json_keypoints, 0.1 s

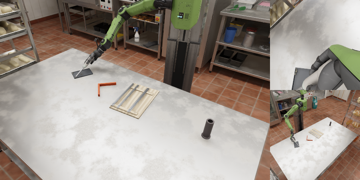R 333 -682 63, 90 -19 -39, -41 -68 -61, 21, tips 15 22 124, 24 57 125, 6 59 125, -11 44 56. Base. Camera 1529 183 845, -75 -29 -59, -35 94 0
{"arm": {"points": [224.9, -659.4, 110.1, 341.3, -668.2, 75.7, 324.6, -695.8, 50.6], "thumb": [15.5, 22.0, 124.1], "index": [23.9, 57.0, 124.7], "middle": [5.9, 58.8, 125.1], "ring": [-10.6, 43.6, 56.3]}, "base": [0.0, 0.0, 0.000]}

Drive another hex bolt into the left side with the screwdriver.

{"arm": {"points": [221.1, -658.0, 112.1, 334.5, -671.9, 73.0, 323.7, -689.2, 56.6], "thumb": [15.1, 39.7, 120.1], "index": [22.8, 49.3, 122.2], "middle": [5.6, 48.8, 120.4], "ring": [-9.8, 43.2, 55.9]}, "base": [-0.1, 0.0, 0.000]}
